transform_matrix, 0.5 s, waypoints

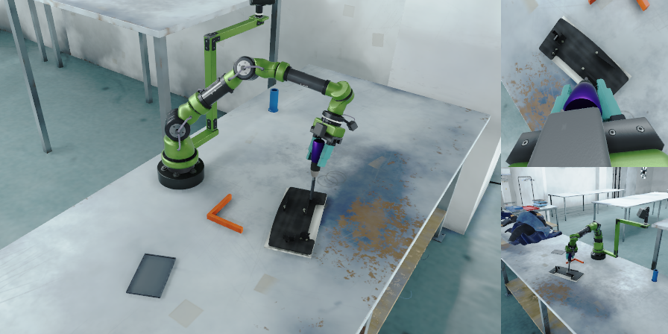R 474 119 203, -7 -41 -91, -94 33 -7, 42. Camera 996 -1009 1005, -47 68 -56, 81 58 3
matrix: -0.330 -0.941 -0.071 0.474 -0.853 0.330 -0.405 0.119 0.405 -0.073 -0.911 0.203; gripper: 0.042

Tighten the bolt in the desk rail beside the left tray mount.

matrix: -0.563 -0.805 -0.185 0.479 -0.764 0.593 -0.254 0.078 0.315 -0.002 -0.949 0.212; gripper: 0.032
